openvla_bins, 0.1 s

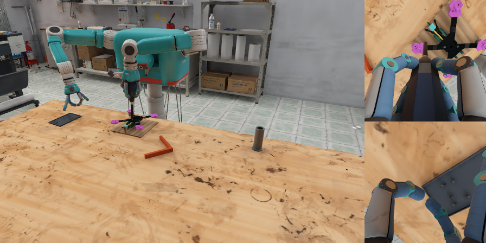R -593 -86 1451, 18 94 30, -93 6 36, 7, tips 0 -10 111, 94 0 111, 0 10 111, -96 0 108. L -238 -126 1206, -7 87 49, -91 -26 34, 27, tips 0 20 122, 21 0 122, 0 -21 122, -20 0 122. Base. Camera 635, 0 -90 -44

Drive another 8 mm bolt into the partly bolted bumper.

119 130 131 135 147 144 14 128 128 128 128 128 128 128 128 128 128 128 128 132 134 129 124 133 127 26 128 128 128 128 128 128 128 128 128 128 128 128 128 128 128
